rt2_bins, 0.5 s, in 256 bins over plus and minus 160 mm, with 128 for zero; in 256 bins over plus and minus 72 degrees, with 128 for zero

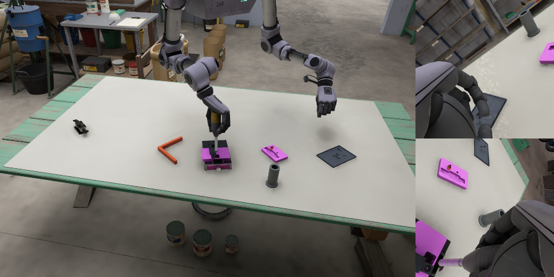R 321 -243 186, 17 -27 -95, 64 76 -10, 19, tips 15 29 125, 22 64 126, 5 62 125, -12 55 122, -30 57 109. L 421 270 122, 13 -11 -98, -75 64 -17, 1, tips 15 -35 108, 22 -58 109, 5 -44 74, -11 -40 66, -27 -37 59. Base. Camera 1092 -830 827, -67 47 -58, 57 82 1

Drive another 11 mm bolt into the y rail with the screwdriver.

0 124 124 122 126 129 126 245 128 128 128 128 128 128 128 128 128 128 128 128 128 128 128 128 128 128 128 128 128 253 128 128 128 128 128 128 128 128 128 128 128 128 128 128 128 128 128 128
